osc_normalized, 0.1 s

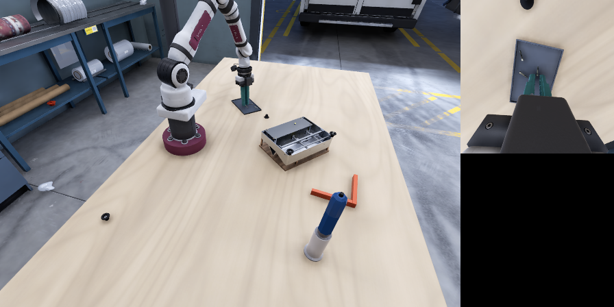R 160 351 22, 8 -6 -99, -66 -75 0, 9. Camera 400 -648 591, -23 71 -66, 95 30 0

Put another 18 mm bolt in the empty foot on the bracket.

[0.001, 0.000, -0.009, 0.000, 0.000, 0.000, 0.76]
